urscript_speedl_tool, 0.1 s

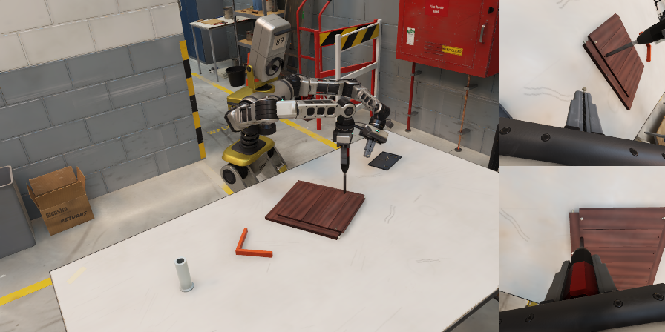R 289 796 1424, 0 100 0, -33 0 -94, 32. L 418 881 1592, -42 67 -61, -87 -49 6, 2. Base. Camera 982, -5 49 87, 99 11 0

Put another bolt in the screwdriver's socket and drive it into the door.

speedl(in_tool([0.010, -0.001, 0.010, 0.00, 0.00, 0.00]), a=5) # right
rq_move(255) # right
speedl(in_tool([0.058, 0.056, 0.055, -0.36, 0.75, 0.98]), a=5) # left
rq_move(255) # left
set_base([0.000, 0.000, 0.00])
